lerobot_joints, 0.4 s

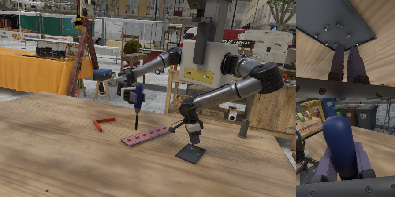R joints 61 26 -71 85 -31 21 -84, 615 36 236, 27 96 1, 96 -27 0, 31. L joints 93 40 -124 109 90 -75 -153, 423 239 51, -24 20 -95, -65 -76 0, 10. Torso joints 294. Base. Camera 1240 689 501, -69 -66 -28, -71 70 9
{"right_j1.pos": 61.1, "right_j2.pos": 26.5, "right_j3.pos": -70.6, "right_j4.pos": 84.7, "right_j5.pos": -31.4, "right_j6.pos": 21.4, "right_j7.pos": -84.0, "right_grip.pos": 33, "left_j1.pos": 92.7, "left_j2.pos": 39.7, "left_j3.pos": -124.1, "left_j4.pos": 108.7, "left_j5.pos": 90.5, "left_j6.pos": -74.9, "left_j7.pos": -153.2, "left_grip.pos": 11, "t1.pos": 293.6, "forward.pos": 0.0, "left.pos": 0.0, "turn_left.pos": 0.0}

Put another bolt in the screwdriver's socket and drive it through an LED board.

{"right_j1.pos": 61.3, "right_j2.pos": 26.5, "right_j3.pos": -70.6, "right_j4.pos": 84.7, "right_j5.pos": -31.3, "right_j6.pos": 21.4, "right_j7.pos": -83.9, "right_grip.pos": 0, "left_j1.pos": 91.3, "left_j2.pos": 39.8, "left_j3.pos": -124.7, "left_j4.pos": 108.2, "left_j5.pos": 88.7, "left_j6.pos": -73.9, "left_j7.pos": -152.9, "left_grip.pos": 11, "t1.pos": 293.5, "forward.pos": -0.1, "left.pos": 0.0, "turn_left.pos": 0.0}
